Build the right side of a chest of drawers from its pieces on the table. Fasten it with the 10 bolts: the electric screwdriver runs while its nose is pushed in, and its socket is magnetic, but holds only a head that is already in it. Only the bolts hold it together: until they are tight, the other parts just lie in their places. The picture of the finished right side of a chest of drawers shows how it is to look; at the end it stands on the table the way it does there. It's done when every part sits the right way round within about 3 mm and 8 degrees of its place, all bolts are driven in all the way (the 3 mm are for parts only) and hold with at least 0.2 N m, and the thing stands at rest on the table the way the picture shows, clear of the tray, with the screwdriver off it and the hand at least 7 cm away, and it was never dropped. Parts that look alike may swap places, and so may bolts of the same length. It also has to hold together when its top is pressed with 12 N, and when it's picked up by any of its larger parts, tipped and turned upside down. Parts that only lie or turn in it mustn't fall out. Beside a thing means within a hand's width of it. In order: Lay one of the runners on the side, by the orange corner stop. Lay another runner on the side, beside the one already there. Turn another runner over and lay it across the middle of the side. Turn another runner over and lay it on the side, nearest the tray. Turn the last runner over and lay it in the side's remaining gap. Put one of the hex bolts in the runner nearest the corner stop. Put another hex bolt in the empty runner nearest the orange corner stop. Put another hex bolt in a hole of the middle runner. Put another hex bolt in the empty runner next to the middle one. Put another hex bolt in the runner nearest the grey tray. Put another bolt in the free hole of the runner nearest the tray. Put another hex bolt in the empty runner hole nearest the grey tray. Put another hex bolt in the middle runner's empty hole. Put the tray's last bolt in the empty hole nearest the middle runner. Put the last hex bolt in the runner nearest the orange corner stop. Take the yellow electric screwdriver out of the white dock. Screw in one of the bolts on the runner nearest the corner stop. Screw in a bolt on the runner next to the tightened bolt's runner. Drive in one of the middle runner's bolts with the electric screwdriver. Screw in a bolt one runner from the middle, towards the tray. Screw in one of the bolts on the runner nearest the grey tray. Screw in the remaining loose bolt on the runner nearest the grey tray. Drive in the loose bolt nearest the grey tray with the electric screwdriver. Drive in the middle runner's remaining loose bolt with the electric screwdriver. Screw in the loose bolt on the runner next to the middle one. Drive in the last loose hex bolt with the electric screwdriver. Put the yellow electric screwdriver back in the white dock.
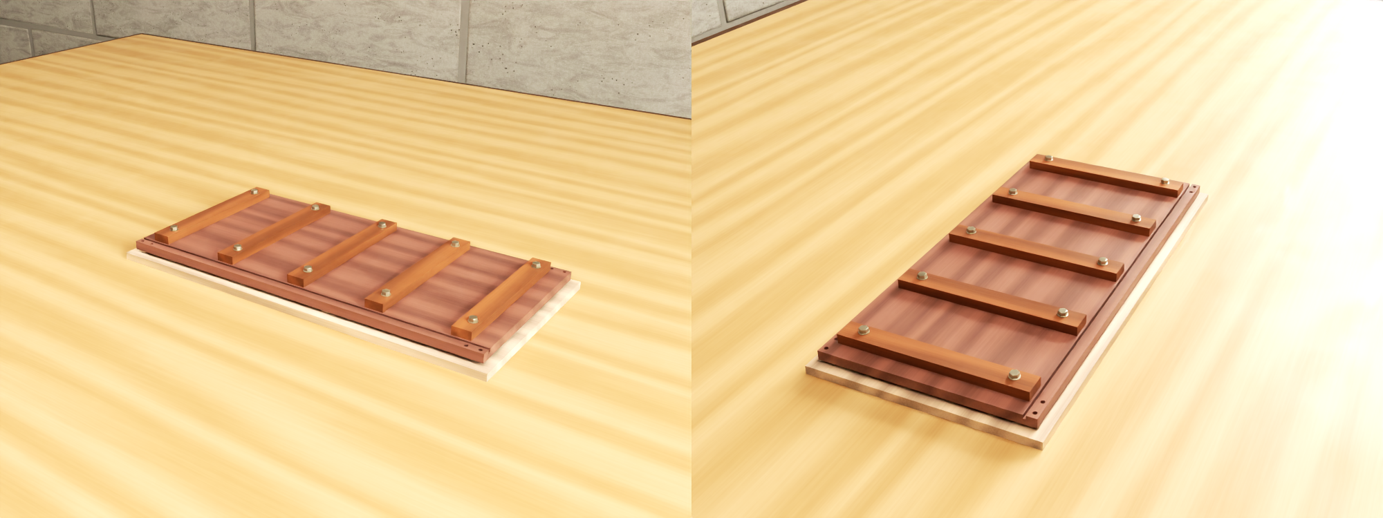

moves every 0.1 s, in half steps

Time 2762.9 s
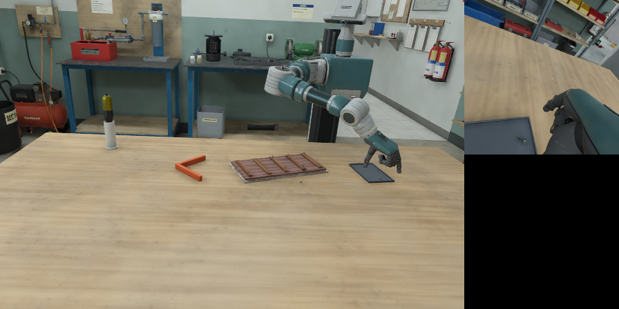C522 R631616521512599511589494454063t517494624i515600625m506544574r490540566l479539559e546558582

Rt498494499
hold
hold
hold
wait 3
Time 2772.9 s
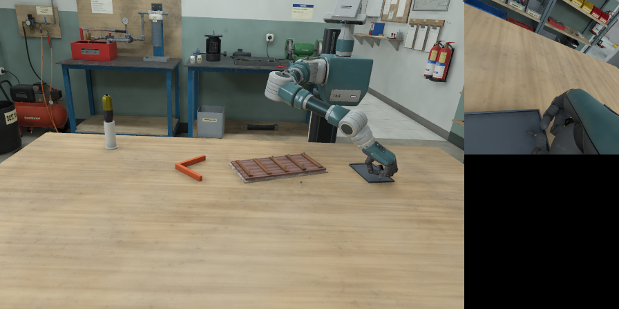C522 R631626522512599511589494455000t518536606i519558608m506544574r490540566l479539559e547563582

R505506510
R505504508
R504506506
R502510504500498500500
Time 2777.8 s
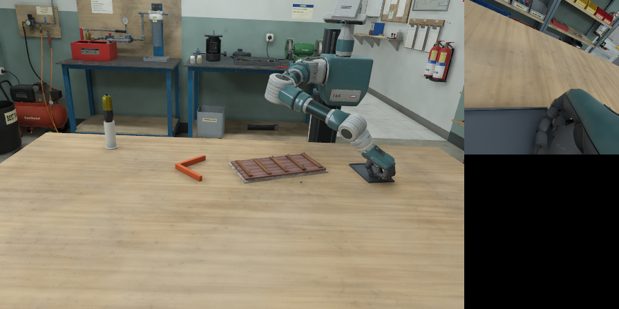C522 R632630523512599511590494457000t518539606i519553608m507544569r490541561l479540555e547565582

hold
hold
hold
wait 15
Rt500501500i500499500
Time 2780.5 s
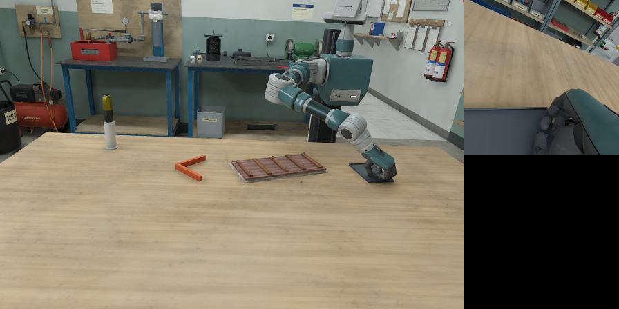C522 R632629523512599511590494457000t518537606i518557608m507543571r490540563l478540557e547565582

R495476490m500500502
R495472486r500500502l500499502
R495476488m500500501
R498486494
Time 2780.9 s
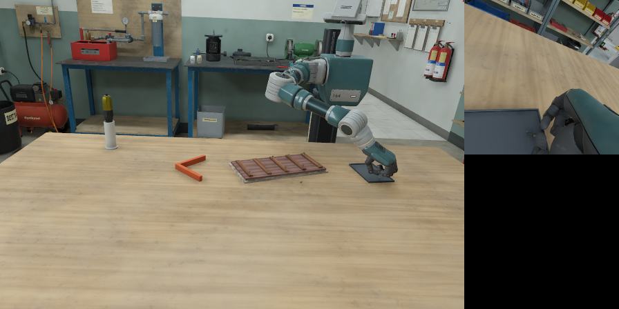C522 R631625521512599511590494457000t518536606i519558608m507543573r490541566l478539559e547564582

hold
Rm499500501
hold
hold
R502498502
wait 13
R502500504
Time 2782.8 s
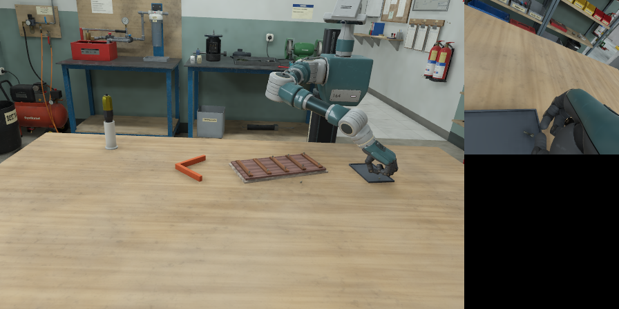C522 R631624520512599511590494457000t518536606i519558608m506543574r490541566l478539559e547563582

R502502506500502500500
R505504510
R505506512
R505506512
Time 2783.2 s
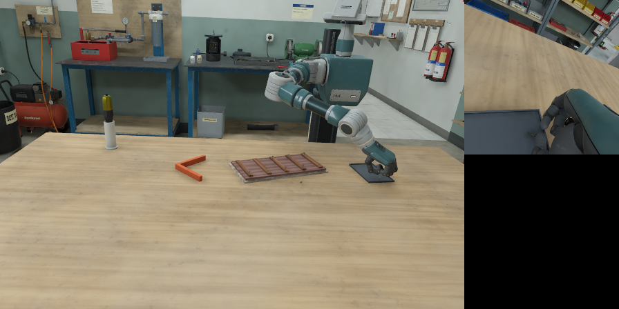C522 R631625522512599511590494456000t518536606i519558608m506543574r490541566l478539559e546563582

R503508510500502500500
R503508508
R500510506
R500510506
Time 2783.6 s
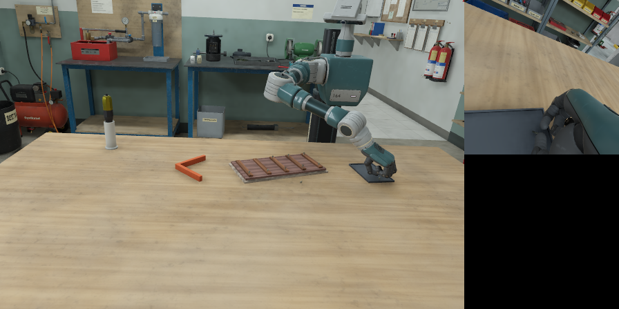C522 R631627523512599511589494455000t518536606i519558608m506543574r490541566l478539559e546564583

R502510504
R502508504
R502508502
R502508502
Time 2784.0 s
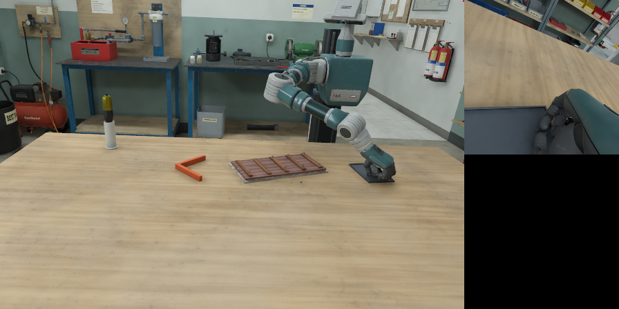C522 R631629523512599511589494456000t518536606i519558608m506543574r490541566l478539559e546565583

R502508502
R502506502
R502498502
R502498502
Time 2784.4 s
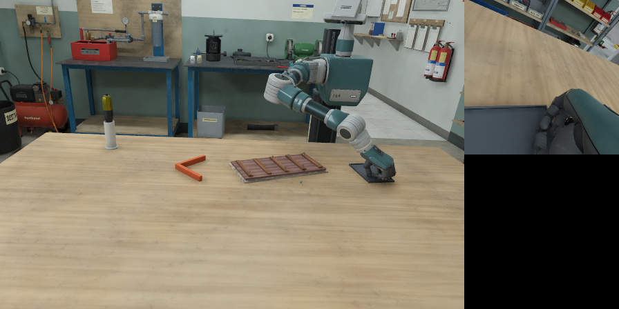C522 R631630523512599511589494456000t518537606i519558608m506543574r490541566l478539559e546565583

Rt500499501
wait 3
Rt499502500i500497500
Rt499504500i500495500
hold
Rt500504500i501495500
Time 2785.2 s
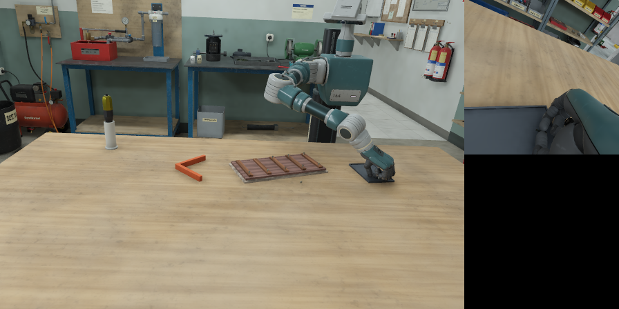C522 R631630523512599511589494456000t517539606i519554608m506543574r490541566l478539559e546565583

Rt500503500
Rt500499499i500499499
R500500502t501501498i500498498m500501498r500500498l501500499
Rm501500497r500500497l501500497
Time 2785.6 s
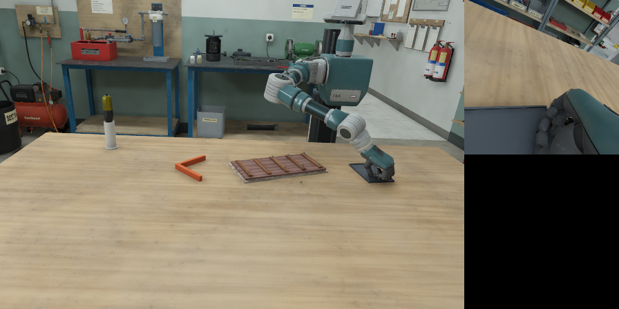C522 R631630523512599511589494456000t517540606i519553608m506543574r490541565l478539559e546565583

Rt501503499
Ri500498499m500500497r500500497
Rl500501498
Rt500502499m500500498
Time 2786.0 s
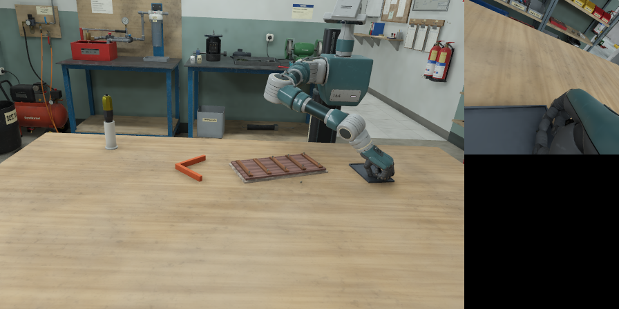C522 R631630523512599511589494456000t518540606i519553608m506543570r491541562l479539556e546565583

Rm500500498r499501499
hold
hold
hold
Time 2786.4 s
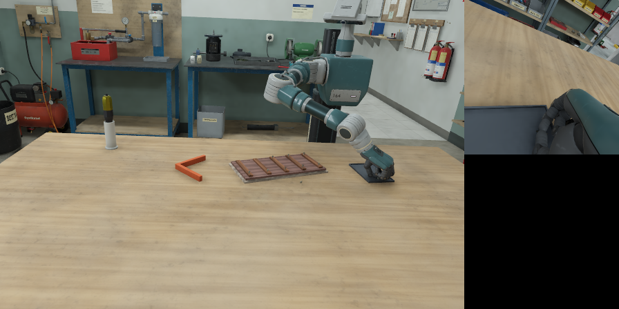C522 R631630523512599511589494456000t518540606i519553608m506543568r490541561l479540555e546565583

hold
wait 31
Rt499502499
hold
hold
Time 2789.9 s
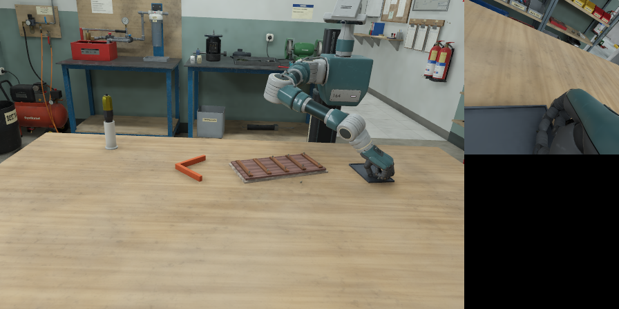C522 R631630523512599511589494456000t517540606i519553608m506543568r490541561l479540555e546565583

Rt500502499
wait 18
R502498502
R502496502i500498499m500500501
R496484502498500502500t500501500r500500501l500500501
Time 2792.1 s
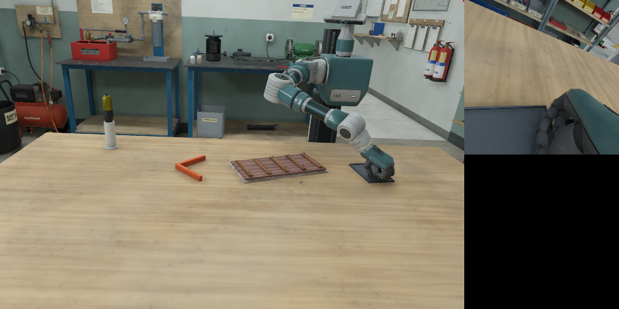C522 R631629523512599511589494456000t517540606i519553608m506543568r490541561l479540555e546565583

R484468505494498502500i500498500m500500502
R461454513488494507500
R433448521479490511500r500500501l501499501
R412452526471488514500i500499499m500500501
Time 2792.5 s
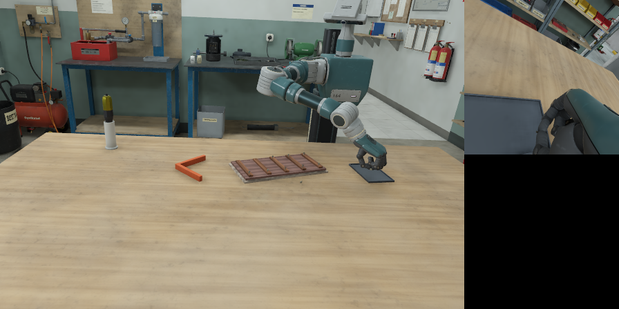C522 R624622525508600504591494459000t517540606i519553609m506543570r490541562l478540556e539559587

R400458527467486514500
R396466527467484514500m500500501r500500501l500500501
R396474527467484514500
R396480529467486514500
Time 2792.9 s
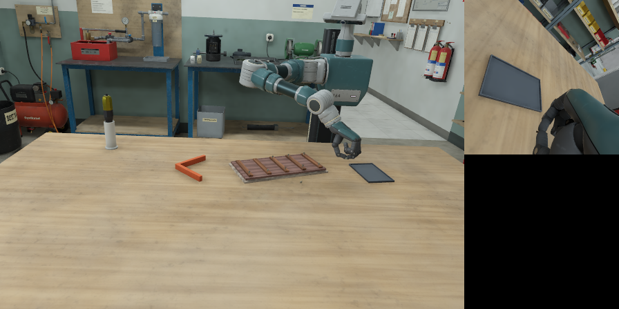C522 R599614530499597477596495471000t517540606i519553608m507543571r490541563l478540557e522555601

R394484531465486514500m500500501
R392486531465486512500
R390488527465484510500
R388492528463484511500
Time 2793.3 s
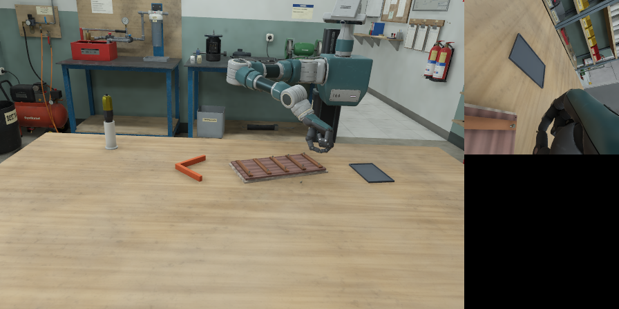C522 R577611534495588453598497482000t517540606i519553608m507543571r490541563l478540557e509558621

R388498530462486509500
R388502532462486509500
R388504530462486507500
R387508526462486507500
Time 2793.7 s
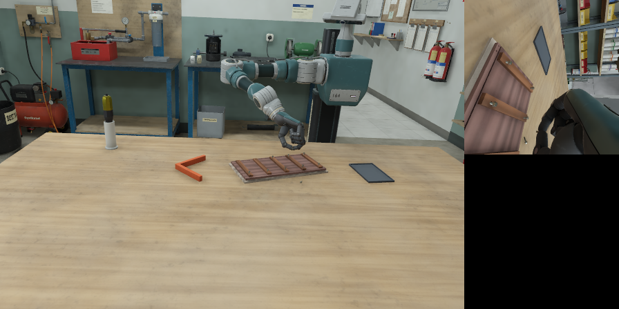C522 R554611539496573431600498492000t517540606i519553608m507543571r490541563l478540557e502561643

R389512523462486505500
R393516521464486504500
R397522519464486502500t501501499
R411528514468488502500
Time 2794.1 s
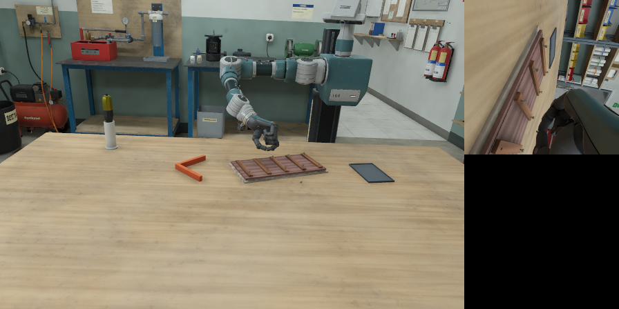C522 R532614542502554416600499502000t517540606i519553608m507543571r490541563l478540557e501560656

R436532508476492502500
R468528504486496501500
R490514503
hold
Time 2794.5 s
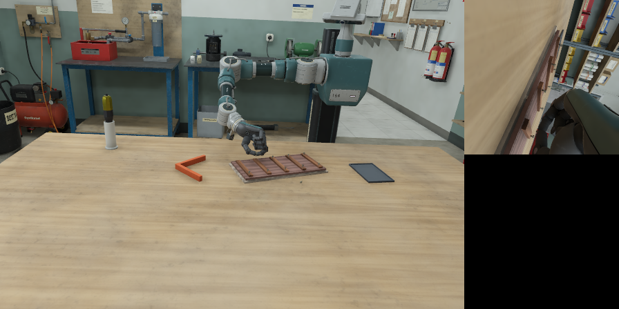C522 R526619543505547412600499505000t518540606i519553608m507543571r490541563l478540557e501561657

hold
hold
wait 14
Rt500501500
hold
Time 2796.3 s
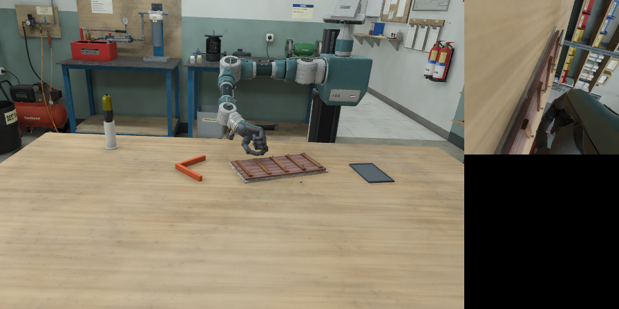C522 R526619543504547412600500505000t518540606i519553608m507543571r490541563l478540557e501561657

hold
hold
hold
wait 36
Rt500501499
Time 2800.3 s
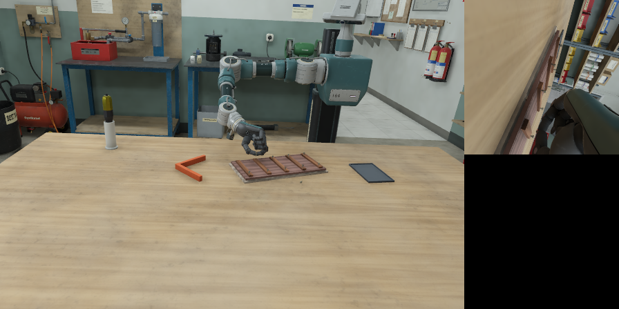C522 R526619543504547412600500505000t518540606i519553608m507543571r490541563l478540557e501561657

hold
hold
hold
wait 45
R502496502
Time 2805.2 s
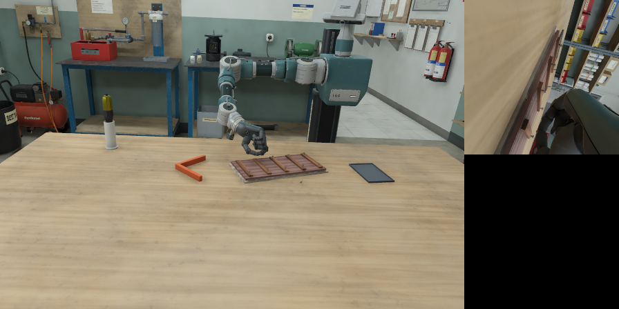C522 R526619543504547412600500505000t517540606i519553608m507543571r490541563l478540557e501561657

R502490502502500500500
R500474506510502499500
R499462514520506501500
R496460524534512500500
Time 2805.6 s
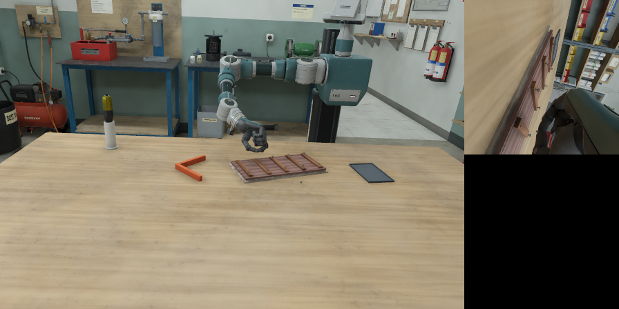C522 R525615544503553415600499503000t517540606i519553608m507543571r490541563l478540557e501560659

R492466533546516497500e501500516
R488478535554520494500
R486490535556520492500
R486500535557522490500
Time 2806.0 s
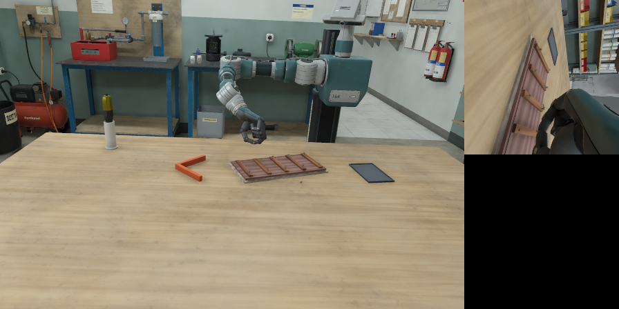C522 R523611551496578437600497491000t517540606i519553608m507543571r490541563l478540557e501560661

R486504533555522488500
R488510533555520488500
R486516535553520484500
R486524537553520482500
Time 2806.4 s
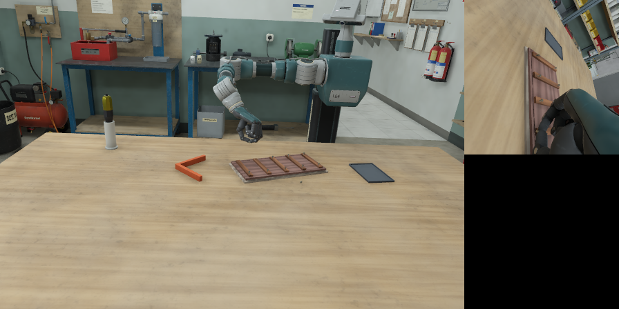C522 R519614559497596472597495475000t517540606i519553608m507543571r490541563l478540557e501560656

R486532537551520481500
R486544533549520481500e501502462
R486552527543518483500
R491552519529512488500
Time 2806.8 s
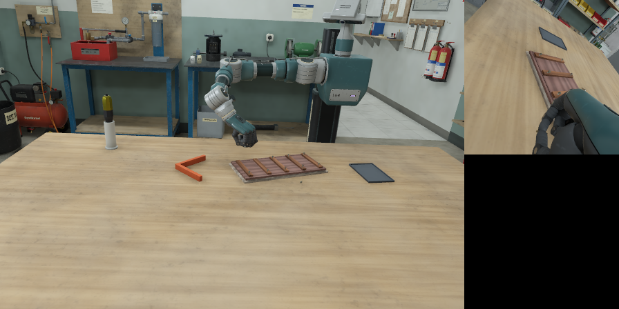C522 R516623567509600505592494460000t517540606i519553608m507543571r490541563l478540557e501561649

R497544512516506493500
R498522506
hold
hold
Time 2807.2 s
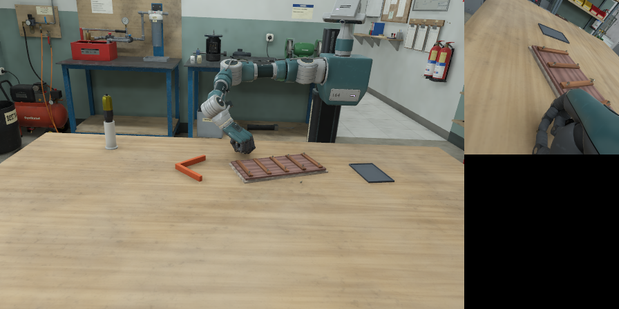C522 R516629568512599511590494457000t517540606i519553608m507543571r490541563l478540557e502562647

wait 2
R502500502
R502502502
R504504502
R504506500
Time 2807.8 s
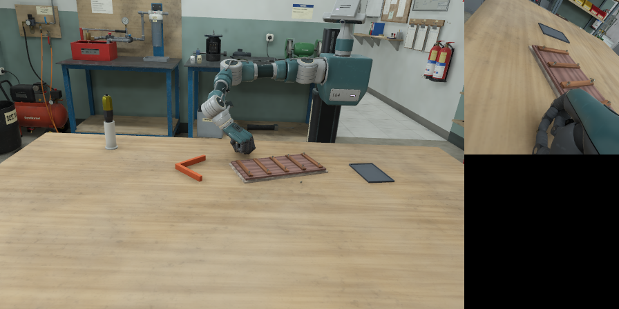C522 R516629568512599511590494457000t517540606i519553608m507543571r490541563l478540557e502562647

R502508500
R500508502
R502506502
R502498502
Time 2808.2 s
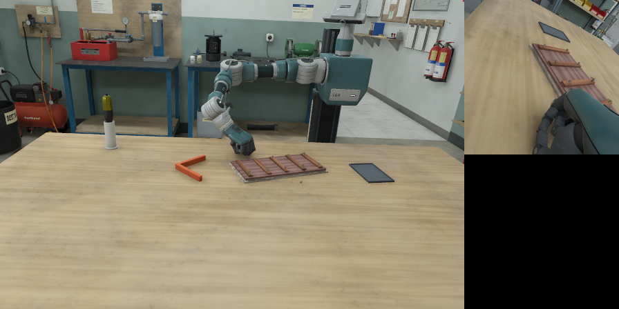C522 R516630568512599511590494457000t517540606i519553607m507543571r490541563l478540557e502563646

hold
hold
hold
hold
hold
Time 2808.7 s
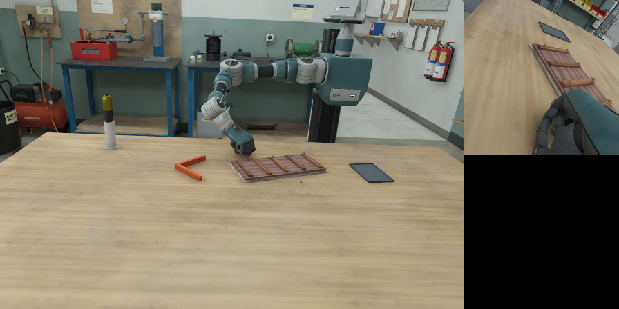C522 R516630568512599511590494457000t517540606i519553608m507543571r490541563l478540557e502563646

Rt500501500
Rt500501500i500499500
Rt500499500i500501500
Rt500498500i500502500
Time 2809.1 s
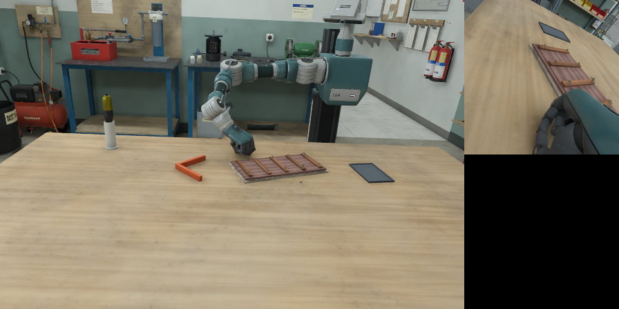C522 R516630568512599511590494457000t517540606i519553608m507543571r490541563l478540557e502563646

Rt500497500i500503500
Rt500497500i499504500m500500501r500500501
Rl500500501
hold
Ri500501500
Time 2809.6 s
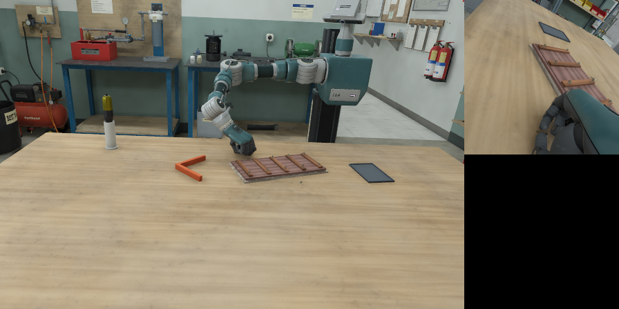C522 R516630568512599511590494457000t517536606i519558608m507543572r490541564l478540558e502563646

hold
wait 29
R500492500
R498480496
R495474492m500500501
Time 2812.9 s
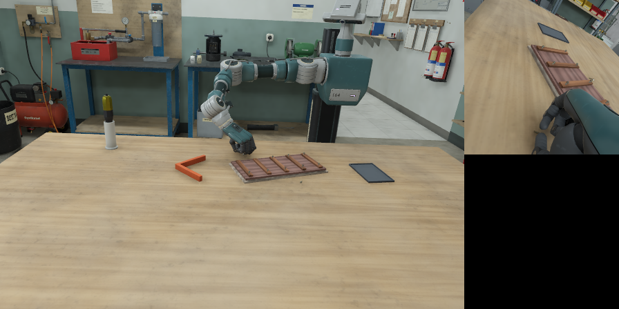C522 R515628567512599511590494457000t517536606i519558608m507543572r490541564l478540558e502563646

R495476490502502500500r500499501l501500501
R497486492m500500501
Rm500500501
Rr500500501
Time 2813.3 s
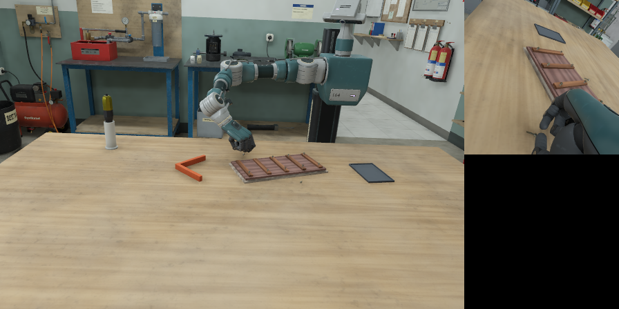C522 R515626566512599512590494456000t517536606i518558608m507543573r490540565l479540559e502563645

R502498502
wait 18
R502500504500498500500
R504502506500496500500
R505504508498496500500
R507506508498496500500
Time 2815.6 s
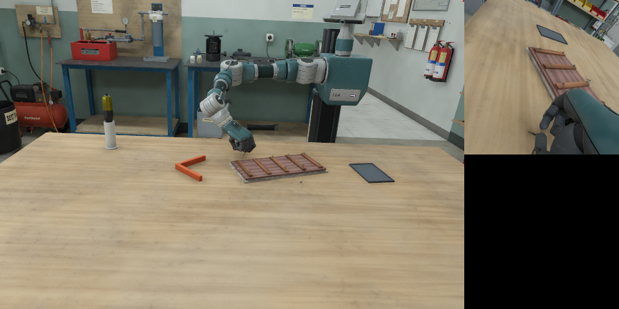C522 R515626566512599512591494458000t517536606i518558608m507543574r490540566l479540559e502563645

R505506508500496500500
R507506508500496500500
R504508506500496500500
R502508506
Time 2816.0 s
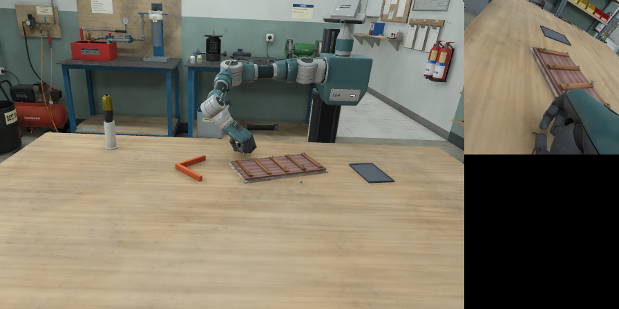C522 R516628568512599512592494461000t517536606i518558608m507543574r490540566l479540559e502563645

R500508504
R502508502
R502508502
R504508502
